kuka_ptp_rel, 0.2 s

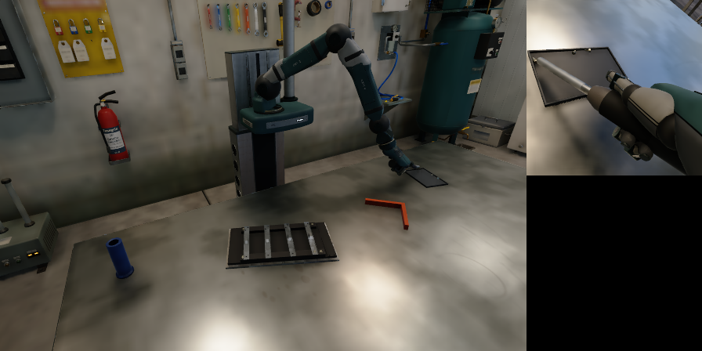R joints -39 52 103 -3 25, 478 373 22, -25 12 -96, 93 32 -20, 0, tips 66 96 79, 21 35 76, 5 32 69. Torso joints 645. Base. Camera 1212 -543 600, -81 35 -47, 42 91 -5

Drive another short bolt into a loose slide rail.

PTP_REL {A1 0.09, A2 0.32, A3 -0.14, A4 -0.17, A5 -0.08}
